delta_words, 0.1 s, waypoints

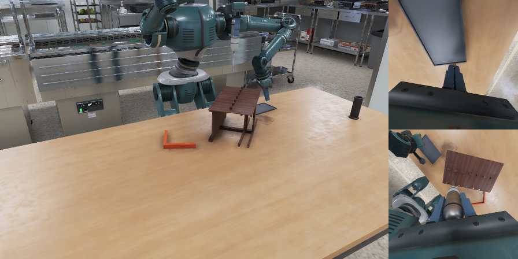R 175 205 1325, 1 100 0, 11 0 -99, 34. L 394 575 1518, 30 95 5, -15 -1 99, 2. Base. Camera 621, 0 45 89, 100 0 0

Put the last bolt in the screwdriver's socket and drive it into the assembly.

R left 1 up 1 away 1 ccw 7 close 34 L left 19 up 52 near 19 cw 1 tipleft 14 close 1 B500500500
